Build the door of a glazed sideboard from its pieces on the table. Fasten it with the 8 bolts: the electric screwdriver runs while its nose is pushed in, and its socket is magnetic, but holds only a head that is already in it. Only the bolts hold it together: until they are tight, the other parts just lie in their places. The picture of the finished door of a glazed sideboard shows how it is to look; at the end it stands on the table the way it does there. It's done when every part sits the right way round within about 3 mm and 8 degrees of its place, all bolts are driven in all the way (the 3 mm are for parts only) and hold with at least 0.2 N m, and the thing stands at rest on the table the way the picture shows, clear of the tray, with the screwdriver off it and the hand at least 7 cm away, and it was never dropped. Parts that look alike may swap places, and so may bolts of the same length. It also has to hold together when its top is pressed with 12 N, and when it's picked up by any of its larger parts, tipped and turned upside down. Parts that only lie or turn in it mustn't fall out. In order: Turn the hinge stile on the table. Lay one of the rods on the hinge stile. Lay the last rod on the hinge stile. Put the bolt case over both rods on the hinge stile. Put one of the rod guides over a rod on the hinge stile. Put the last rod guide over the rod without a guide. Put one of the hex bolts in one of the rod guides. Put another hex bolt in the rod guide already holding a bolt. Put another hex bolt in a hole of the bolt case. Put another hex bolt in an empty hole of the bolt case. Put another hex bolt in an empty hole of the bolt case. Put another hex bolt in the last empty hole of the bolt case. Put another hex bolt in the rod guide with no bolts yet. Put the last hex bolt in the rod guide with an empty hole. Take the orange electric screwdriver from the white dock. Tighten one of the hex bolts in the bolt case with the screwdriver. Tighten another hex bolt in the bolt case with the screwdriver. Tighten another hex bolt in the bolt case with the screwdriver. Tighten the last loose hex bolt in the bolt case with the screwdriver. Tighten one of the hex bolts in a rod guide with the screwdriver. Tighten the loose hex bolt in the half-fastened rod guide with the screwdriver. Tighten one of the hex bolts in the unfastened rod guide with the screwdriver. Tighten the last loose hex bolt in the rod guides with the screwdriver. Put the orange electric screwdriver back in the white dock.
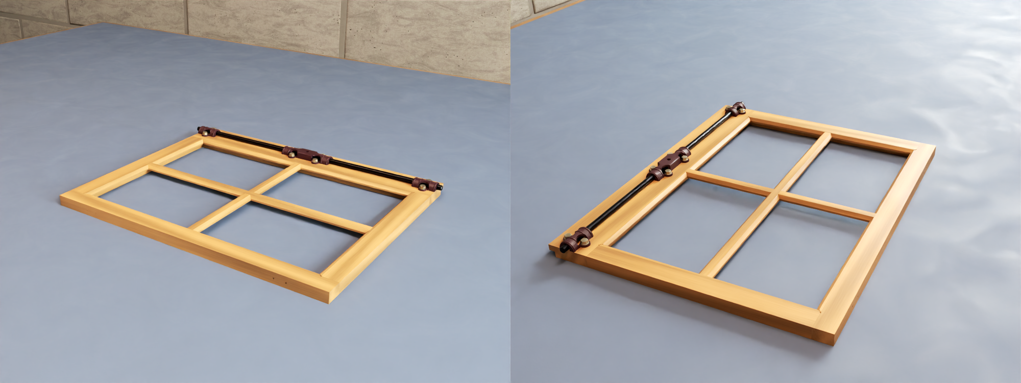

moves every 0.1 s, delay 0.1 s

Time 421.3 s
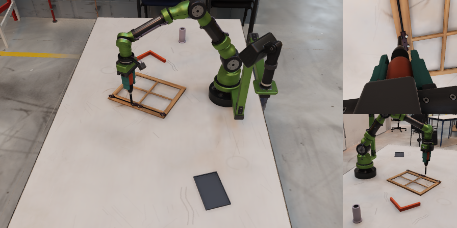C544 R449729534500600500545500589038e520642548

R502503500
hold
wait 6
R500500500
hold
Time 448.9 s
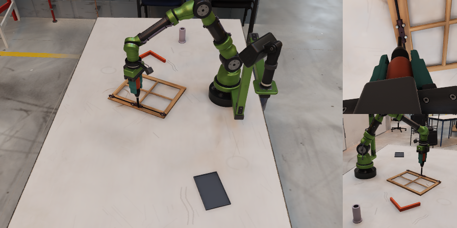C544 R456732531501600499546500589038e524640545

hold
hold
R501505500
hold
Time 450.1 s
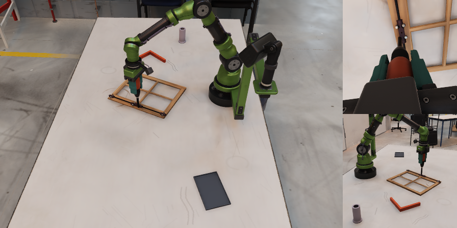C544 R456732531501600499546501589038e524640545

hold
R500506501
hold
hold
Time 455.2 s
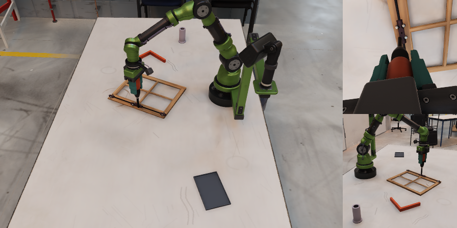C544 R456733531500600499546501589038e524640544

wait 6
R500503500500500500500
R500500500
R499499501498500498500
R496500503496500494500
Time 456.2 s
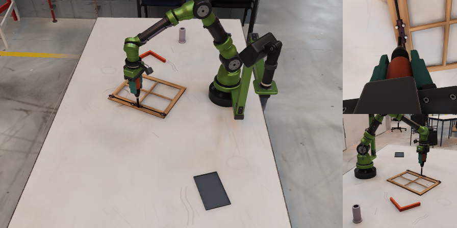C544 R456732531502600498546501589038e524640545

R493501504495501490500
R492502504494501489500
R491503505494500489500
R490503505494500488500
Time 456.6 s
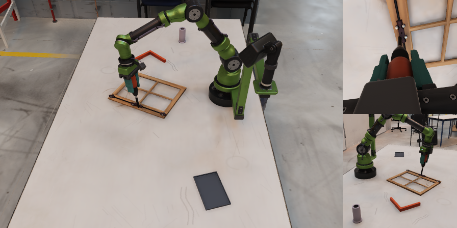C544 R452732533517598490547501588038e514646547

R490503505494500488500
R490503505494500489500
R490503505495500490500
R491504505495500491500
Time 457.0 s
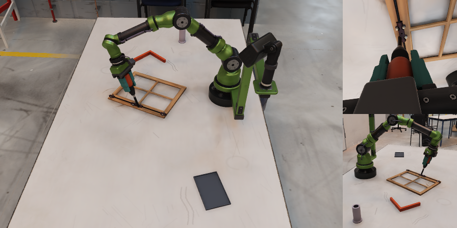C544 R448733535533593482547500588038e504657550

R493502504496500492500
R495498502497500495500
R498493501499500499500
R502488500502500504500
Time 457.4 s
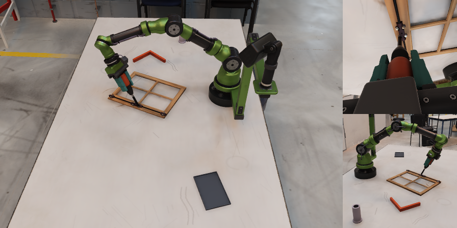C544 R446733536540589478547501588038e499663552

R508486499505500509500
R515487499509500516500
R519490500511500521500
R519493500510500520500
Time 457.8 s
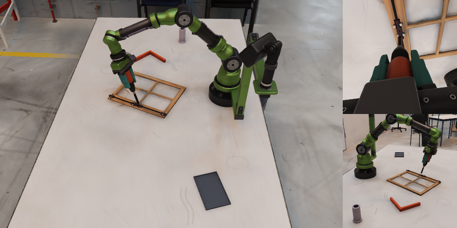C544 R452728536519598489547501588038e514646548

R516495500508500516500
R511497501506499511500
R506498502504499507500
hold
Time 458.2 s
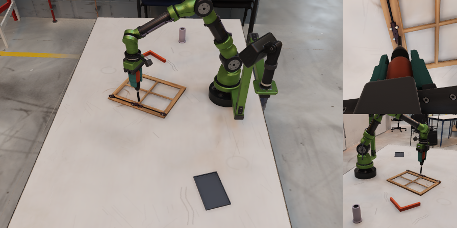C544 R457727536500600499546501589038e527638547

hold
hold
hold
hold
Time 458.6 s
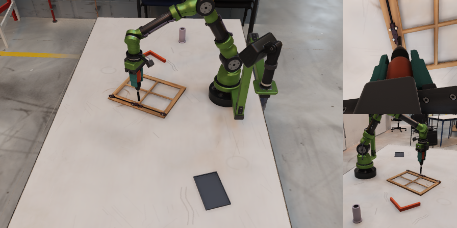C544 R457727536500600499546501589038e528638547

hold
hold
hold
hold
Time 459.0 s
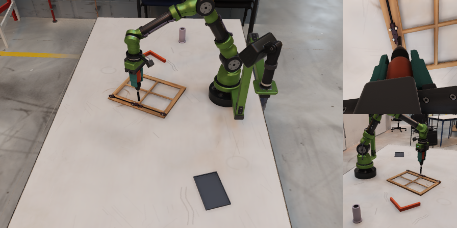C544 R457727536500600499546501589038e527638547

hold
hold
hold
hold
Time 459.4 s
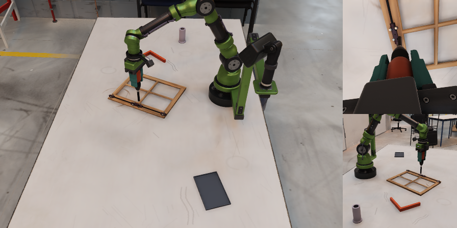C544 R457727536500600499546501589038e527638547

hold
hold
hold
hold
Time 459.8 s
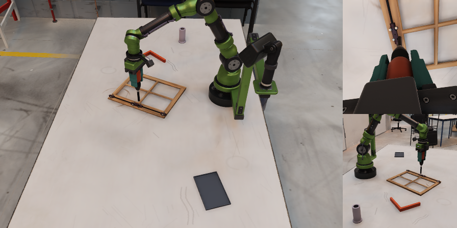C544 R457727536500600499546501589038e527638547

hold
hold
hold
R501501499
R503504496
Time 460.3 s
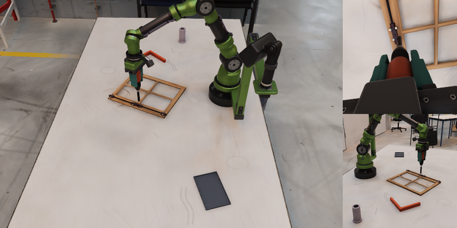C544 R457727536500600499546501589038e527638547

R504506495
R502505497
R501504498
hold
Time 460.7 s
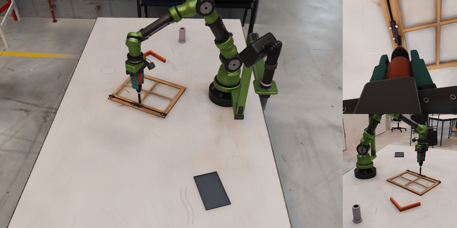C544 R458729535500600499546501589038e527638546

hold
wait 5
R500499501
R500500501
R500501501
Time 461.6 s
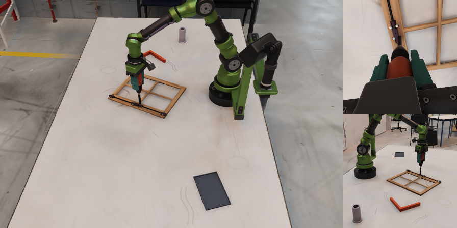C544 R458730535500600499546501589038e527638546

hold
R500501500
R500502500
hold
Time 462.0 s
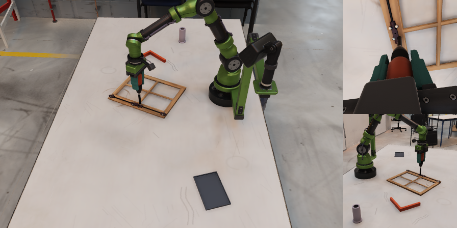C544 R458730535500600499546501589038e527638546

hold
hold
hold
hold
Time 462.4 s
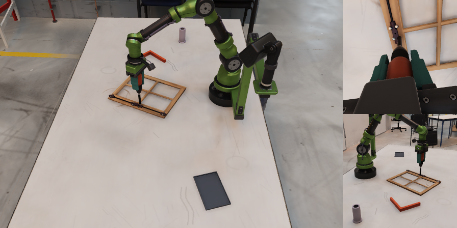C544 R458730535500600499546501589038e527638546

hold
hold
R500503500
R500505500
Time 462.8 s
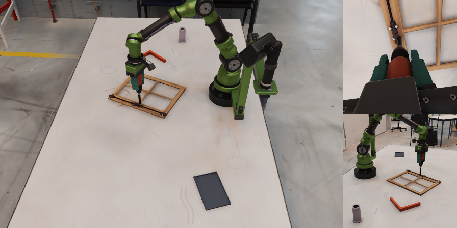C544 R458730535500600499546501589038e527638546

R500506500
R501506500
R500506500
R499506500
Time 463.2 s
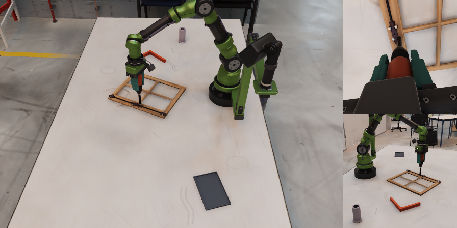C544 R458731535501600499546501589038e526639546

R500507501
hold
R500505501
hold
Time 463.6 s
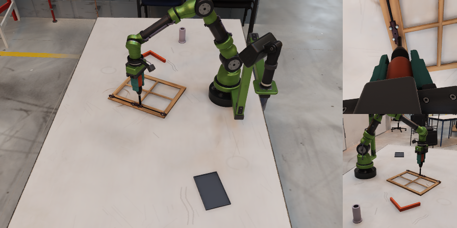C544 R458732535501600498546501589038e526639546

hold
R500505501
hold
hold
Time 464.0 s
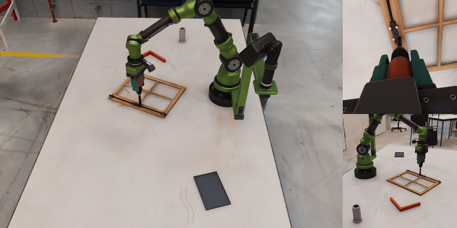C544 R458732535501600498546501589038e526639546

R500505501
hold
R500505501
hold
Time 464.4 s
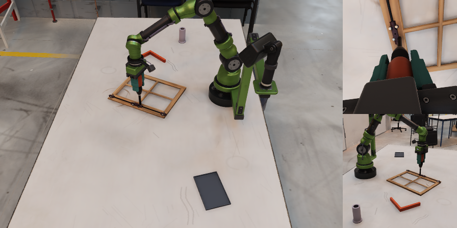C544 R458732535501600498546501589038e526639546

hold
hold
hold
hold
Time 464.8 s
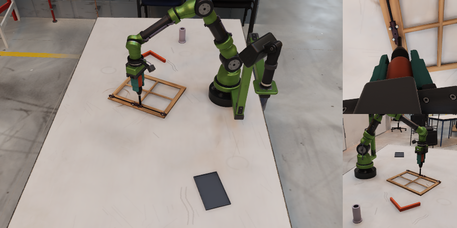C544 R458732535501600498546501589038e526639546

R500505501
R501505500
R501505500
R501506500
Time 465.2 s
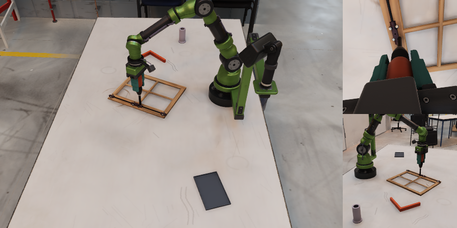C544 R458732535500600499546501589038e526639546

hold
hold
hold
hold
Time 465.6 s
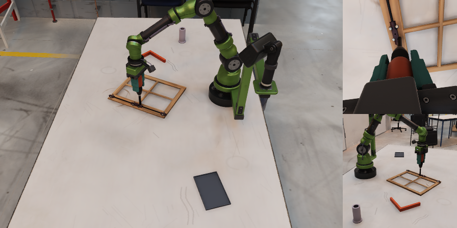C544 R458732535500600499546501589038e526639546

hold
hold
hold
hold
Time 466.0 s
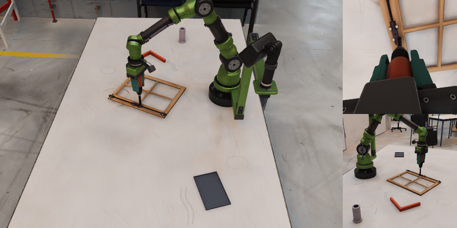C544 R458733535500600499546501589038e526639546

hold
hold
hold
R500505501
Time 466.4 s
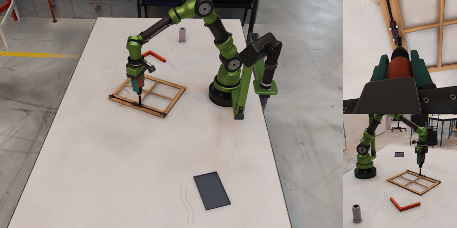C544 R458733535500600499545501589038e526639546

hold
hold
hold
hold
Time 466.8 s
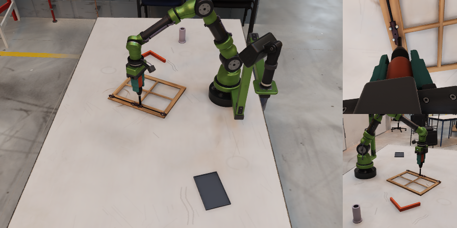C544 R458733535500600499546501589038e526639546

hold
hold
hold
hold
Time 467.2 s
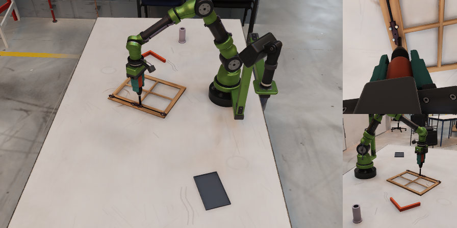C544 R458733535500600499546501589038e526639546

hold
hold
hold
hold
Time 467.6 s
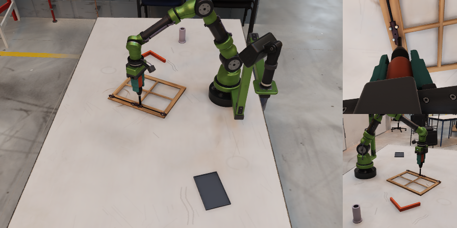C544 R458733535500600499546501589038e526639546

hold
hold
hold
hold
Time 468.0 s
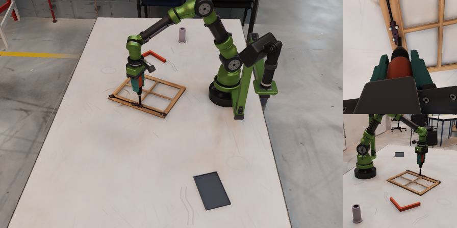C544 R458733535500600499546501589038e526639546

hold
hold
hold
hold
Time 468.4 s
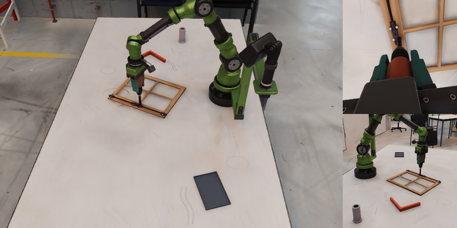C544 R458733535500600499546501589038e526639546

hold
hold
hold
hold
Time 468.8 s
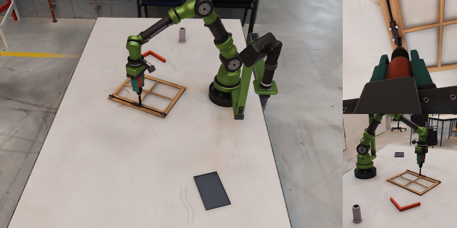C544 R458733535500600499546501589038e526639546

hold
hold
hold
hold
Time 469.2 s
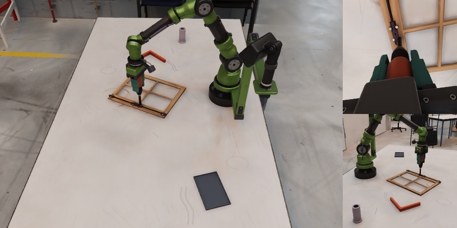C544 R458733535500600499546501589038e526639546

hold
hold
hold
hold
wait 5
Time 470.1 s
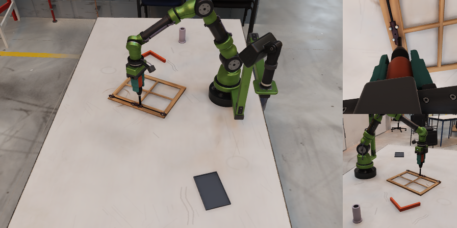C544 R458733535500600499546501589038e526639546

hold
hold
hold
hold
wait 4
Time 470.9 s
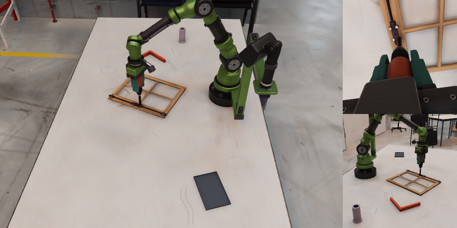C544 R458733535500600499546501589038e526639546

hold
hold
hold
hold
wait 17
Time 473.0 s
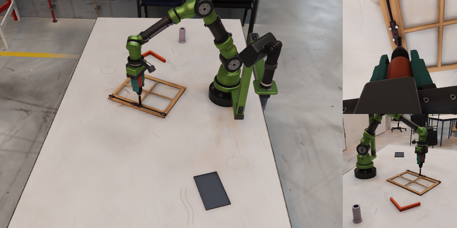C544 R458733535500600499546501589038e526639546

hold
hold
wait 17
R500504500
R500501501500500500500
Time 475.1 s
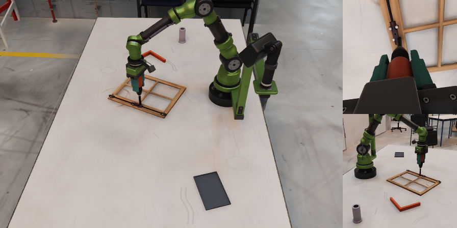C544 R458733535500600499546501589038e526639546

R499498502498500499500
R498499505493500498500
R497502508490500497500
R495502509489500497500
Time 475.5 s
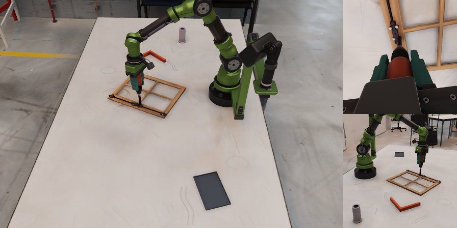C544 R457732537504599490546507588038e524640549

R495503510488501497500
R496503510488501497500
R496504510488500497500
R496504509488500497500
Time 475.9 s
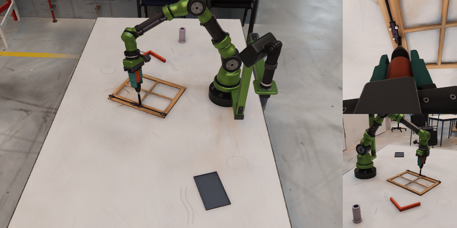C544 R456733542510596472547520586038e519642555

R496504509489500498500
R497504508490500498500
R497501506492501498500
R497497504495501499500
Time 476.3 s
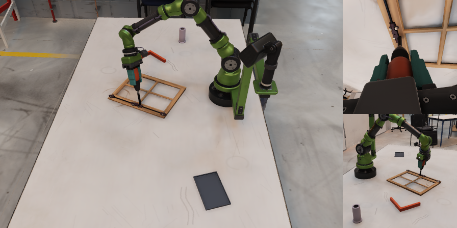C544 R455734545514590458549530582038e515646561

R497492501
R497489499503500502500
R497487497509499503500
R495488493517498505500
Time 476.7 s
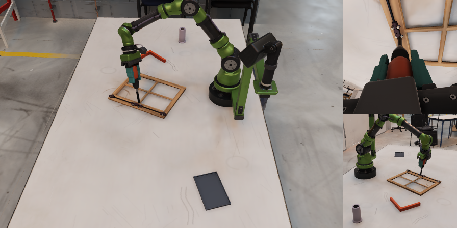C544 R453730545513592462548528583038e517645560

R493490491522499507500
R493493490522500508500
R494495492518501507500
R495497495513501505500
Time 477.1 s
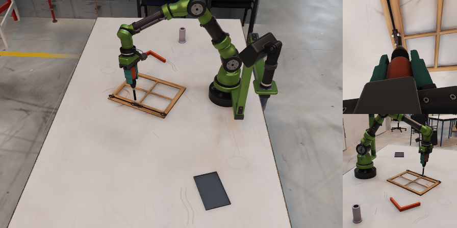C544 R451727541503600492546506589038e521641550

R496499498508500503500
R498499499503500501500
hold
hold
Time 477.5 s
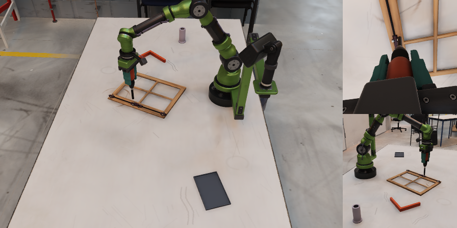C544 R450727540500600499546501589038e522641547

hold
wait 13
R501501498
R503503494
R504505493
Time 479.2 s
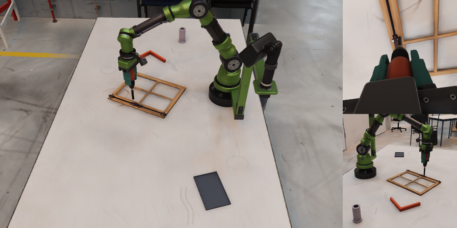C544 R450728539500600499546501589038e522641547

R503506495
R502504498
hold
hold
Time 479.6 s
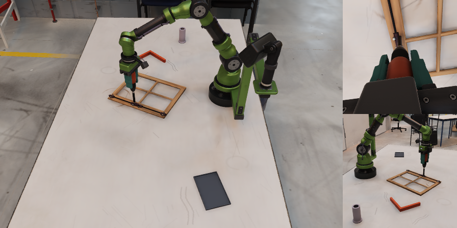C544 R451730538500600499546501589038e522641547

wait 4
R500500500
R500501500
R500501500
R500501500
R500501500
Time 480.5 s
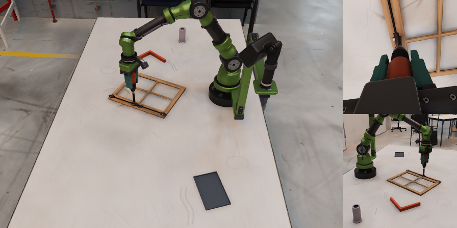C544 R451730538500600499546501589038e522641547

R500501500
R500502500
R499502499
hold
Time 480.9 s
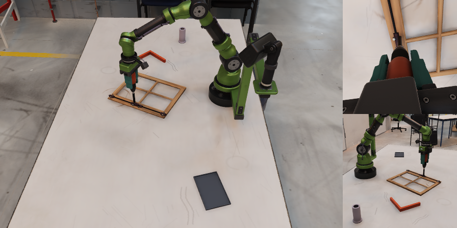C544 R451730538501600499546500589038e521642547

hold
hold
hold
R500501500
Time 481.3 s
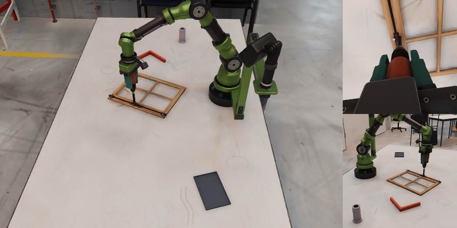C544 R451730538501600500546500589038e521642547

R501501500
hold
R501502500
hold
